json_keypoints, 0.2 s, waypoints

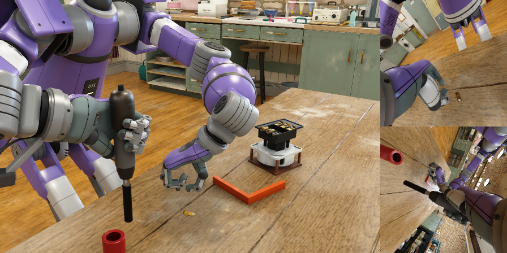R 570 -335 1031, 82 45 -35, -51 85 -11, 0, tips 64 96 79, 21 34 79, 5 30 66, -11 29 67. L 457 -123 822, -1 -1 -100, 92 40 -1, 2, tips 17 -34 107, 18 -59 108, 6 -43 74, -10 -40 67. Base. Camera 883 -711 1254, -53 77 -36, 82 57 0
{"right": {"points": [470.9, -388.7, 1072.9, 574.8, -343.6, 1032.0, 564.6, -326.5, 1029.7], "thumb": [63.9, 96.5, 78.9], "index": [20.9, 34.4, 79.0], "middle": [5.2, 29.7, 66.0], "ring": [-11.4, 29.4, 66.7]}, "left": {"points": [457.7, -121.8, 941.5, 466.8, -118.3, 821.4, 446.6, -127.1, 821.7], "thumb": [17.3, -34.2, 106.8], "index": [18.1, -59.5, 108.2], "middle": [6.5, -43.1, 74.0], "ring": [-9.9, -39.9, 66.5]}, "base": [0.0, 0.0, 0.000]}

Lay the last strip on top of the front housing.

{"right": {"points": [470.5, -388.3, 1074.2, 574.2, -343.3, 1032.9, 564.0, -326.2, 1030.6], "thumb": [64.0, 95.7, 79.6], "index": [21.0, 34.4, 76.6], "middle": [4.8, 31.2, 63.9], "ring": [-11.5, 31.5, 61.9]}, "left": {"points": [457.6, -121.9, 930.5, 466.7, -118.3, 810.4, 446.7, -127.1, 810.6], "index": [18.4, -59.1, 107.9], "middle": [6.4, -43.2, 74.1], "ring": [-10.0, -39.9, 66.6]}, "base": [0.0, 0.1, 0.000]}
